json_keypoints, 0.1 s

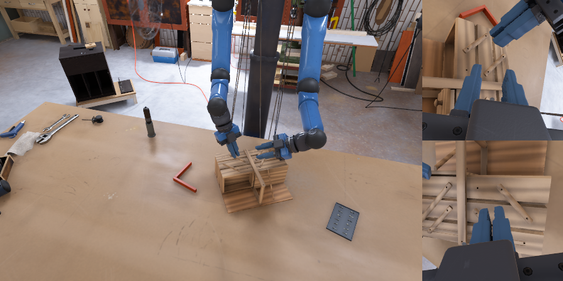R 636 -17 190, 14 40 -91, 65 -73 -21, 7. L 627 84 214, 2 -86 -52, -87 -27 42, 30. Base. Camera 1397 104 948, -72 -21 -67, -27 96 -1
{"right": {"points": [619.2, -64.1, 299.1, 627.4, -6.7, 193.2, 645.2, -26.4, 187.4]}, "left": {"points": [624.9, 186.2, 276.3, 605.2, 76.8, 224.7, 648.3, 90.2, 203.9]}, "base": [0.0, 0.0, 0.000]}

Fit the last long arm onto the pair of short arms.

{"right": {"points": [619.1, -64.0, 299.3, 626.8, -6.1, 193.5, 645.5, -26.8, 187.4]}, "left": {"points": [634.7, 185.8, 283.4, 605.3, 84.1, 221.7, 651.0, 93.3, 204.7]}, "base": [0.0, 0.1, 0.000]}
